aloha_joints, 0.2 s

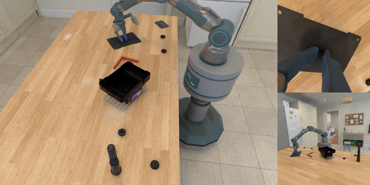R joints 50 60 64 -10 62 -140, 441 -547 13, -19 -2 -98, -98 -10 19, 17. Torso joints 106. Base. Camera 847 727 858, -26 -62 -74, -92 38 0
[0.870, 1.056, 1.111, -0.179, 1.085, -2.449, 0.19, 0.106, 0.000, 0.000, 0.000]

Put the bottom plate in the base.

[0.869, 1.059, 1.106, -0.176, 1.085, -2.450, 0.10, 0.106, 0.000, 0.000, 0.000]
